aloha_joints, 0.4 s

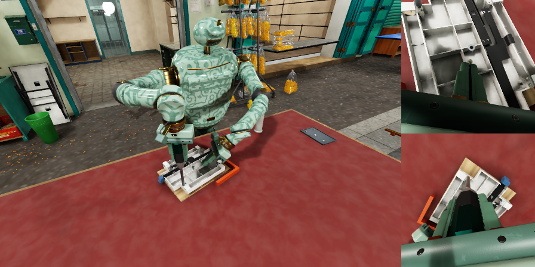R joints 114 49 -91 78 135 -120 -80, 601 -342 185, 1 0 -100, -50 -87 0, 33. L joints 87 -9 -87 51 130 -63 137, 528 -215 44, -19 -71 -68, -97 25 0, 2. Torso joints 201. Base. Camera 1079 -452 598, -77 32 -55, 41 91 -5
[1.524, -0.151, -1.523, 0.895, 2.263, -1.096, 2.394, 0.02, 1.990, 0.849, -1.583, 1.358, 2.360, -2.094, -1.396, 0.30, 0.201, 0.000, 0.000, 0.000]

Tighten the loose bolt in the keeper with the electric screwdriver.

[1.518, -0.160, -1.529, 0.879, 2.255, -1.096, 2.385, 0.00, 2.019, 0.830, -1.590, 1.337, 2.407, -2.133, -1.373, 0.00, 0.200, 0.000, 0.000, 0.000]
